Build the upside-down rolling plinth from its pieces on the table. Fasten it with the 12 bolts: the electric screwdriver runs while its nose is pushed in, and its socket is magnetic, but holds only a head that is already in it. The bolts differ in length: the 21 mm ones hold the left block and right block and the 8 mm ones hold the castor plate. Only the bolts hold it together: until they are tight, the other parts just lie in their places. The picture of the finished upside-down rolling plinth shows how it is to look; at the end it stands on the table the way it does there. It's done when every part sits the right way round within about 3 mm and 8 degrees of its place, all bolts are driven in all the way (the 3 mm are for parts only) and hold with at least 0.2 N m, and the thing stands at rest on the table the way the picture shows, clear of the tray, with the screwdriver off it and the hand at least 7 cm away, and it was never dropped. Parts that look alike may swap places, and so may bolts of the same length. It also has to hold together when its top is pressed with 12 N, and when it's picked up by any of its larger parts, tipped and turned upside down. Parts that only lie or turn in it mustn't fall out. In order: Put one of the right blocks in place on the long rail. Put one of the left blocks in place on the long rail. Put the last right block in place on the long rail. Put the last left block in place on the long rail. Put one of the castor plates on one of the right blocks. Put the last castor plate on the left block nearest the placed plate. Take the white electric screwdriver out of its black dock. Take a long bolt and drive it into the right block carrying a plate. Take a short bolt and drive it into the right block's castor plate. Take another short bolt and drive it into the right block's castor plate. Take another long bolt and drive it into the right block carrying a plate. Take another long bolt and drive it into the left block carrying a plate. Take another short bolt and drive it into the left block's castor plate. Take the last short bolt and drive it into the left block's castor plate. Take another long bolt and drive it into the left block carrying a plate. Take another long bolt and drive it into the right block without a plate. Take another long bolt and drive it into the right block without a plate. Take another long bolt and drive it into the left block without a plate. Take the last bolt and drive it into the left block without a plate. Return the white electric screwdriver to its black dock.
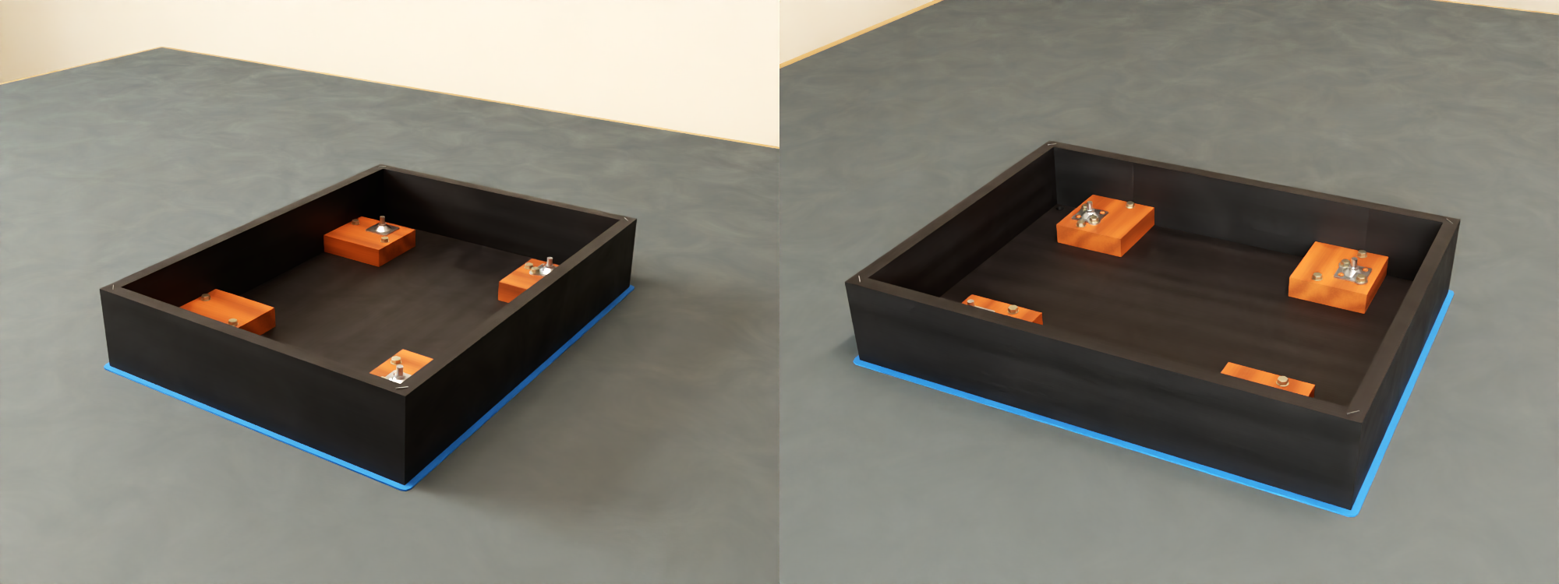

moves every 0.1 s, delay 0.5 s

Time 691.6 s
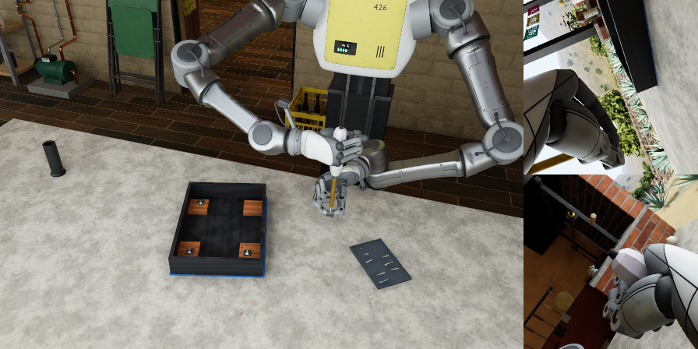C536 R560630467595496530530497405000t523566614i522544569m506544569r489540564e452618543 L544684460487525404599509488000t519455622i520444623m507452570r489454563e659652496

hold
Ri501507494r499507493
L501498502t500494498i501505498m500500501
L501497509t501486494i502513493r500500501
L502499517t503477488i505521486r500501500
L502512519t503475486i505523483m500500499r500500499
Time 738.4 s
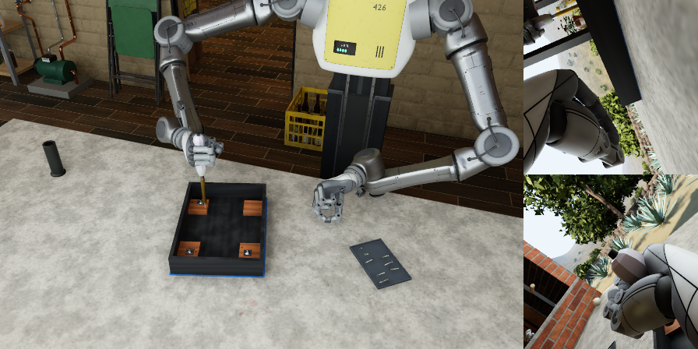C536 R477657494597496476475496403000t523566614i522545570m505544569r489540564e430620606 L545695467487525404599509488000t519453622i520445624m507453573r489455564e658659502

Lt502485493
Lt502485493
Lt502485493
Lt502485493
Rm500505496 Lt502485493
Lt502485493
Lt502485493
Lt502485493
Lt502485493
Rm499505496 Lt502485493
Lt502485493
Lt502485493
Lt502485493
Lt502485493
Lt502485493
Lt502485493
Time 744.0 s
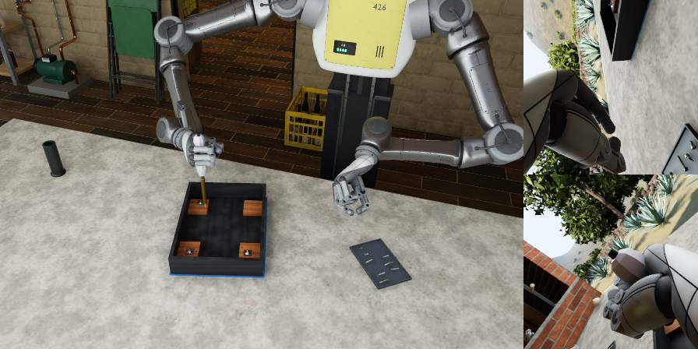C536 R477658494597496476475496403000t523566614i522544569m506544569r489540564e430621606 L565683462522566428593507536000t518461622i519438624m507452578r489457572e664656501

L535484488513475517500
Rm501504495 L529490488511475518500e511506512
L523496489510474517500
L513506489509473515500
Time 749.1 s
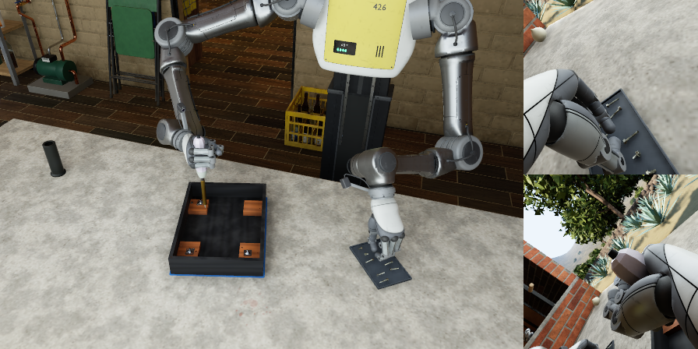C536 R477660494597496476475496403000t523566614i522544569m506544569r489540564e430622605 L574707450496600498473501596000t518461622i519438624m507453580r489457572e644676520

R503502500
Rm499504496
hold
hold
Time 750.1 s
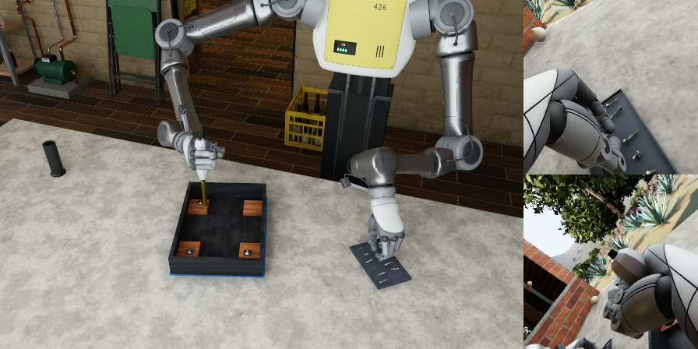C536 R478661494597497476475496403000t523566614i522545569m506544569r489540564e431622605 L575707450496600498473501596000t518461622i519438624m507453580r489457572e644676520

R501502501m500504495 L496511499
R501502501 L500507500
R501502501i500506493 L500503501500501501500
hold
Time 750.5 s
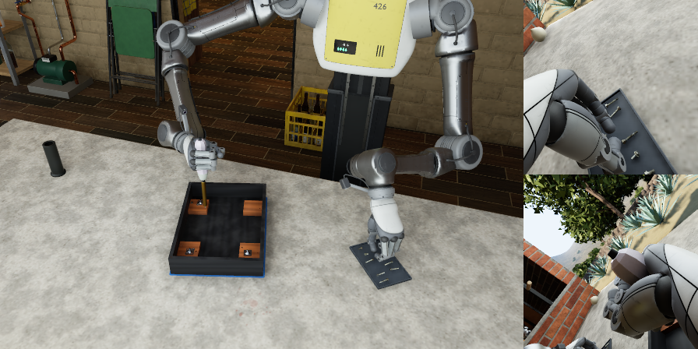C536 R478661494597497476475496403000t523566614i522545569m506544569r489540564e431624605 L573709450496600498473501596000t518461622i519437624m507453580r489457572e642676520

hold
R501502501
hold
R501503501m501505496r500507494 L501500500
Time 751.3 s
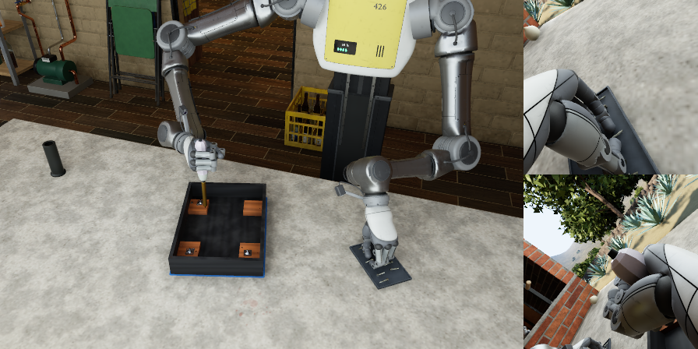C536 R478662494597498476475496403000t523566614i522544569m506543569r489540564e431624605 L571713449495600498474500597001t518462622i519436624m507453580r489457572e642676520

Lt500495498i500504498m500500498r500500498
Rm499505496 Lt501494498i501505498m500500496r500500497
Lt500495499r500500497
L501499500m500500497r500500497
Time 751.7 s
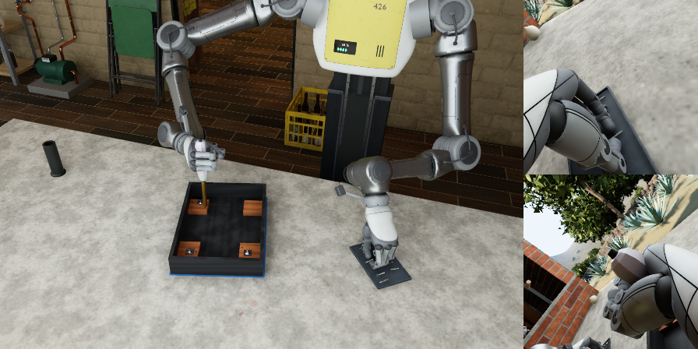C536 R478662494597498476475495403000t523566614i522545569m506544569r490540564e431624605 L571713449495600498474501597001t518462622i519437623m507453580r489457572e642676520

Lt500499500m500500497r500500497
Lt500499500m500500497r500500497
Rr499507493 Lt500498500i500501500m500500497r500500497
Lt500498500m500499497r500499498
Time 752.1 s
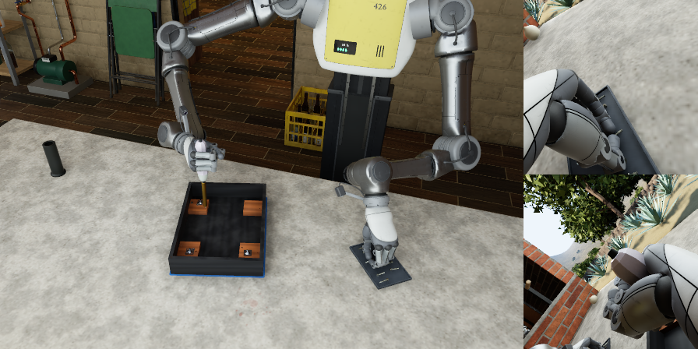C536 R478662494597498476475496403000t523566614i522544569m506544569r490540564e431624605 L571714449495600498474500597000t519457621i520442621m507453577r489457569e642676520

Lt499501500i499499501r500499498
Lt500499500i500502500m500499500r500499499
L501501501r500499499
R501502501 L501502501t500498499
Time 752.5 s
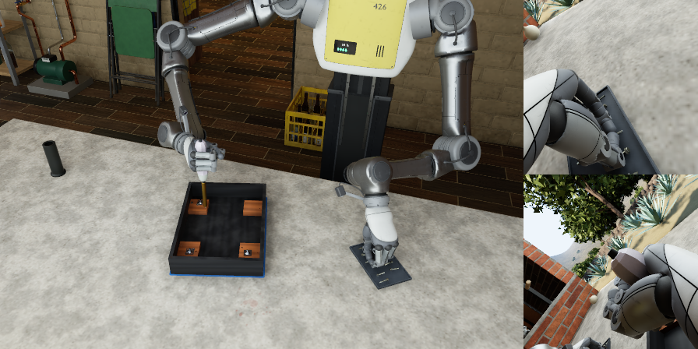C536 R478662494597498476475496403000t523566614i522544569m506544569r490540564e431624605 L571713449495600498474500597000t519456621i520442621m507453573r489457566e642676520

Lt500497499
hold
R501503500m500504495
Lt500498500
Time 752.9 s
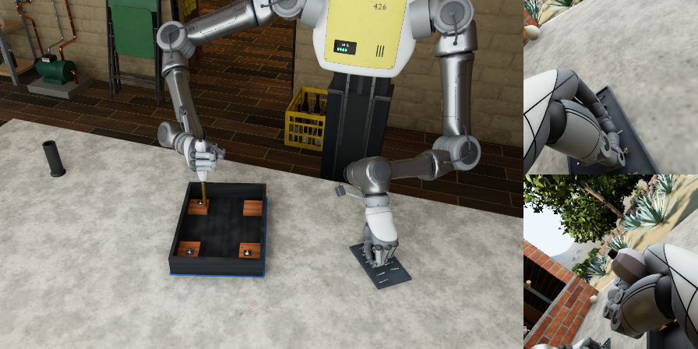C536 R478662494597498476475496403000t523566614i522544569m506544569r489540564e431624605 L571713449495600498474500597000t519456621i520442622m507452571r489455563e642676520

Lm500500499
hold
hold
R501502501
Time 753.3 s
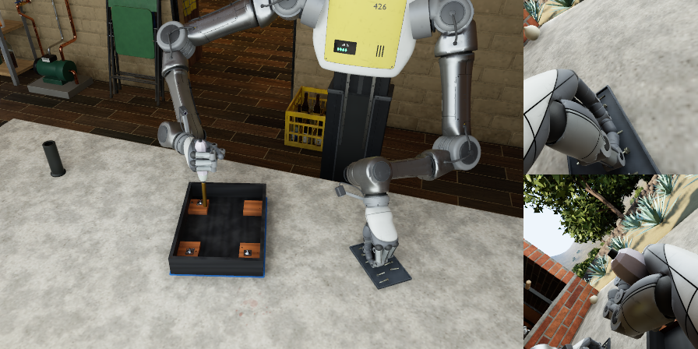C536 R478662494597498476475495403000t523566614i522544569m506544569r489540564e431625605 L571713449495600498474501597000t519456621i520442622m507452572r489455563e642676520

R501503501
Rm500505496
Le480513523
Ri500507494 L500498501
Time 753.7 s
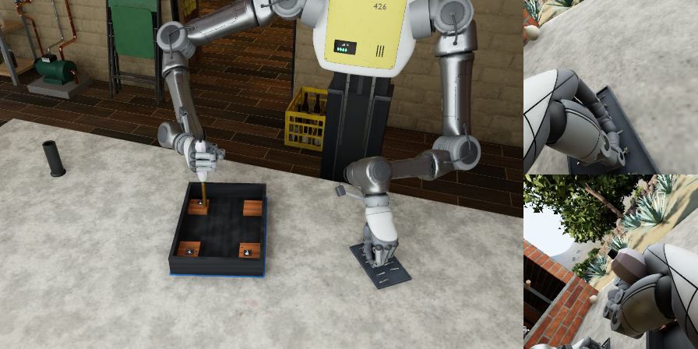C536 R478662494597498476475496403000t523566614i522544569m506543569r489540564e431625605 L571713449495600498474501597000t519455621i520442622m507452571r489455563e642676520

L500491502i500503499
R501503501 L500485500t500497499
L500483500t500497499m500500499r500499499
L500488500t500497499
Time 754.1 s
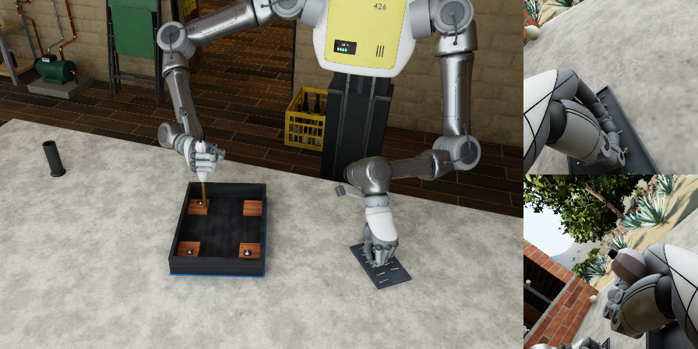C536 R478663494597498476476496403000t523566614i522544569m506543569r489540564e431625605 L572713449495600498474501597000t519456621i520443622m507452571r489455563e639678523

R500503501 Lt500497499
L501499501t500497499
Lt500497499
Ri501506493 Lt500497499
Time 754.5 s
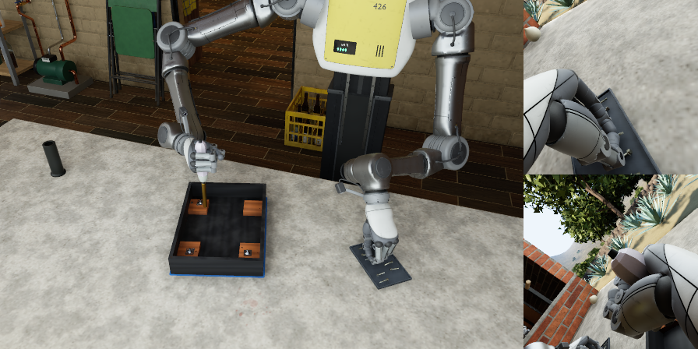C536 R478663494597498476476496403000t523566614i522545569m506544569r489540564e432625605 L571709449495600498474500597000t519455622i520443622m507452571r489455563e637679525

L501499500t500497499
Lt500497499r500501500
Lt500497499m500500501
R501503501 Lt500497499
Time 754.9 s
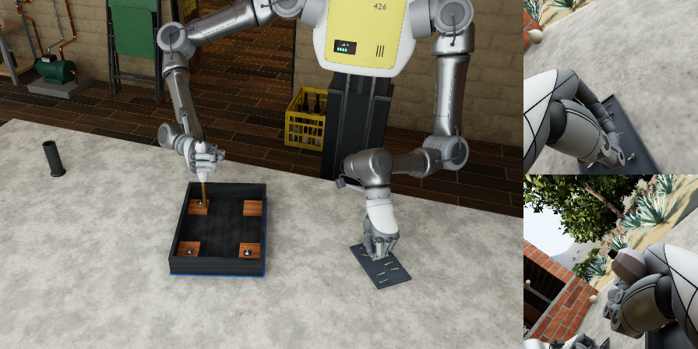C536 R478663494597498476475496403000t523566614i522545569m506544569r489540564e432625605 L571707449495600498474500597000t519455622i520443622m507452570r489454562e636678525

Lt500497499
Lt500497499
Rr498507493 Lt500497499
R501502501 Lt500497499
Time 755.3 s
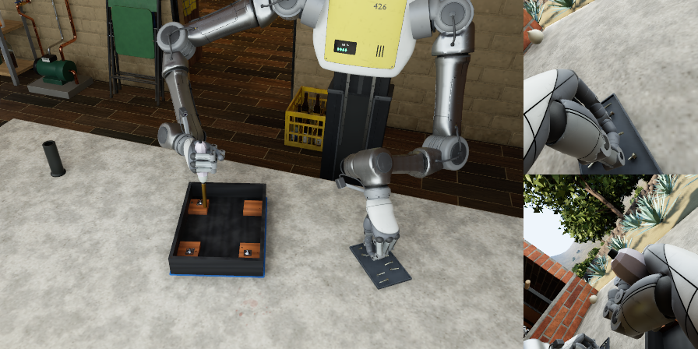C536 R478663494597498476475496403000t523566614i522545569m506544569r489540564e432625605 L571707449495600498474500597000t519455622i520443623m507452570r489454562e636678525

Lt500497499
Lt500497499
Lt500497499i501503499
Rr500507494 Lt500497499
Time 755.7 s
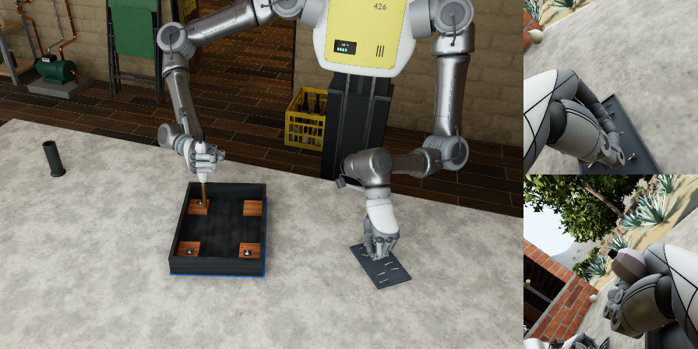C536 R478663494597498476476496403000t523565614i522544569m506543569r489540564e432625605 L571707449495600498474500597000t519455622i520443623m507452571r489455562e636678525

Lt500497499i501504499
Re503508500 Lt500497499
Lt500496498
R501503501 Lt500496498
Ri500507494 Lt500496498
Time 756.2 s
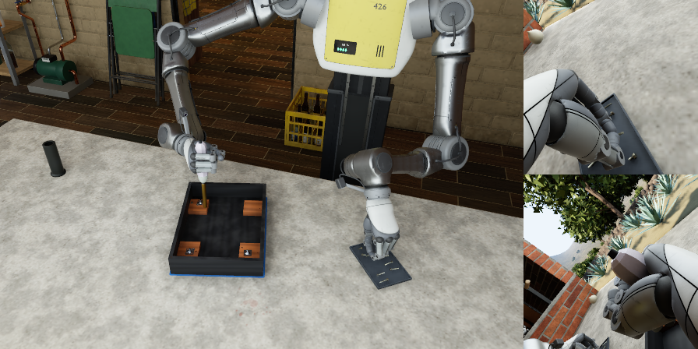C536 R478663494597498476475496403000t523565614i522544569m506543569r489540564e432625605 L571707449495600498474500597000t519455622i520443623m507452571r489455562e636678525

Rr499507493 Lt500496498
Lt500496498
Lt500496498
Lt500496498
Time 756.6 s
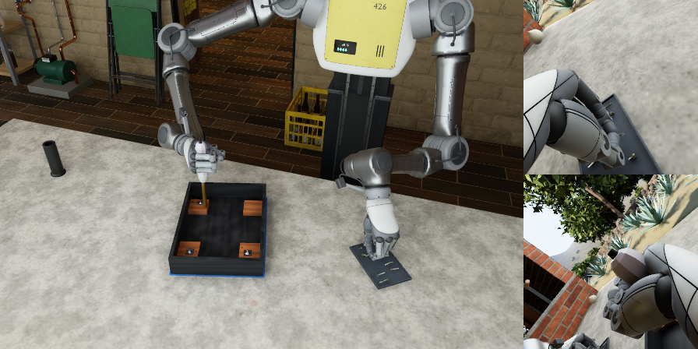C536 R478663494597498476475496403000t523565614i522544569m506543569r489540564e432626605 L571707449495600498474500597000t519455622i520443623m507452571r489455562e636678525

Lt500496498
Lt500496498
Lt500496498
Lt500496498
Lt500496498
Lt500496498
Ri501506493 Lt500496498
Lt500496498
Lt500496498
Lt500496498
Lt500496498
Lt500496498
hold
R501503501
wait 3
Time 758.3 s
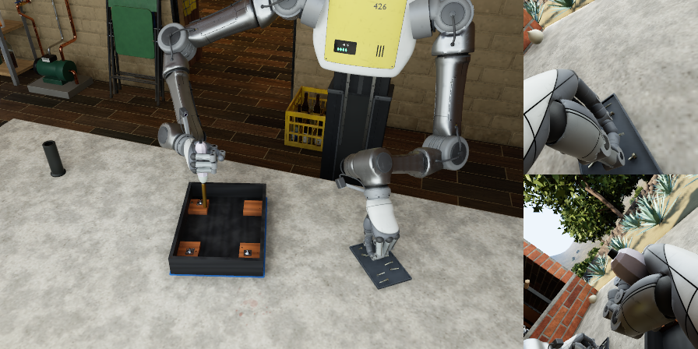C536 R478663494597498476475496403000t523566614i522544569m506544569r489540564e432626605 L571707449495600498474500597000t519455622i520444623m507452571r489455562e636678525

hold
hold
hold
hold
hold
Li500503498
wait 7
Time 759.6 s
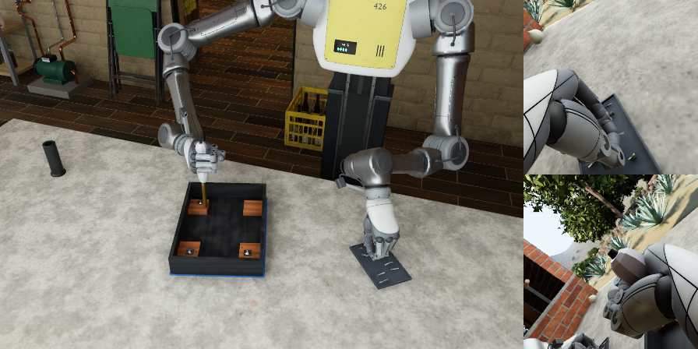C536 R478663494597498476475496403000t523566614i522544569m506544569r489540564e432626605 L571707449495600498474500597000t519455622i520443623m507452571r489455562e636678525

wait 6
Rr500507492
hold
Lt500496499
hold
Rr499507493
hold
hold
hold
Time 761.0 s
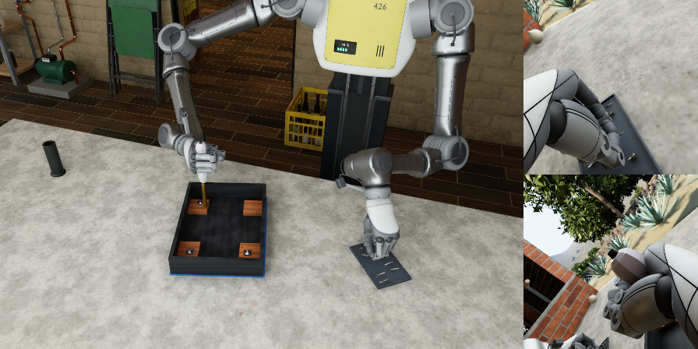C536 R478663494597498476475495403000t523566614i522544569m506543569r490540564e432626605 L571707449495600498474500597000t519455622i520443623m507452571r489455562e636678525

Rr499507493
L501493500
L501484500500501499500
R499499502 L499482501501508494500
R498492502 L496486502502517487500
R499481502i500507494 L494489502501523483500e504486475
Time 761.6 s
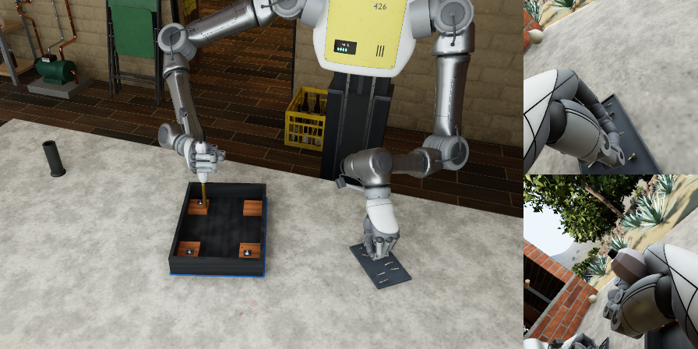C536 R478663494597498476475495403000t523566614i522544569m506543569r490540564e432626605 L571707449495600498474500597000t519455622i520443623m507452571r489455562e636678525

R501469501r499507493 L493492504500525482500t500497498
R511463498500498500500 L495494505498525482500
R525466494500495500500 L496494506497524482500
R537475488500493500500 L496495505495524483500t500496499
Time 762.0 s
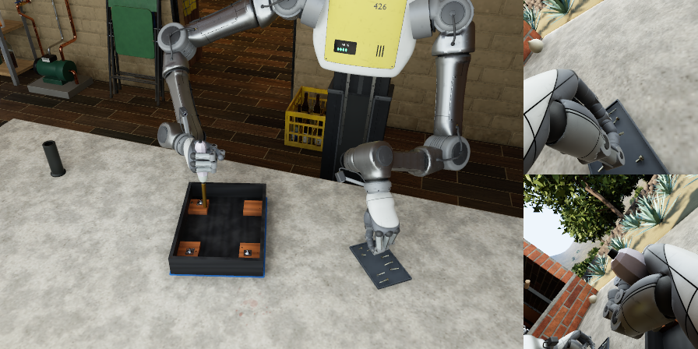C536 R478662494597498475475496403000t523565614i522544569m506543569r489540564e432625606 L571701449505600499486501599000t519455622i520443623m507452571r489455562e636676520

R544483484500492501500 L495495505494525484500t500496499e511486483
R548487483500491501500 L495495506492525484500t500496499
R549487484500491501500 L497495507491525485500t500496498
R549486485500491501500i501506493 L497495507489525486500t500497498
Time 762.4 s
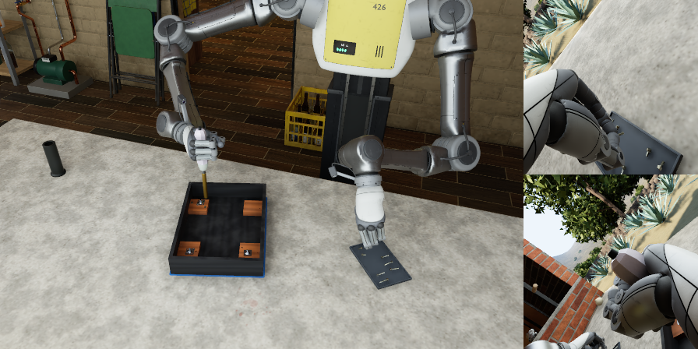C536 R482649493598496479478496402000t523566614i522545569m506544569r489540564e430619606 L569698450531595490523503597000t519455622i520443623m507452571r489455562e639671512

R549486484500491502500 L497495507488525487500t500497498
R549486484500491502500 L497496507487525489500e520486489
R549487484500490501500 L497497507485525491500t500496499
R550488484500491501500 L494498509484524492500t500496499
